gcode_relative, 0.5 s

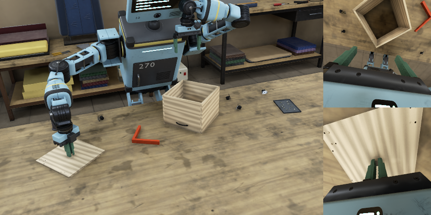R 567 -533 781, 0 0 -100, -64 77 0, 8. L 348 111 1115, 0 -1 -100, 0 -100 1, 110. Base. Camera 1817 -434 1622, -85 23 -47, 28 96 -5

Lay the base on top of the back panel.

T1 G91 G1 X-0.1 Y4.5 Z22.2 A0.0 B0.1 C2.6 S0.0
